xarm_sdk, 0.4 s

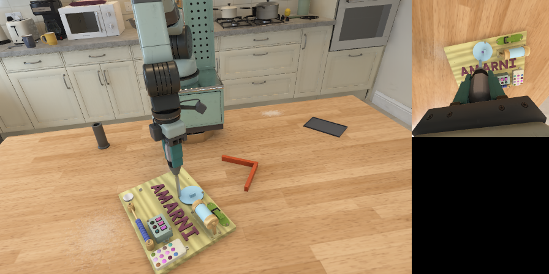R 395 -71 166, 0 -1 -100, 91 42 0, 34. Camera 945 -31 575, -84 8 -54, 13 99 -7
arm.set_servo_cartesian([394.5, -71.3, 165.6, -179.8, 0.7, 114.8])
arm.set_gripper_position(309)

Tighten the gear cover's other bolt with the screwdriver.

arm.set_servo_cartesian([393.9, -70.8, 159.1, -179.9, 0.7, 114.8])
arm.set_gripper_position(5)
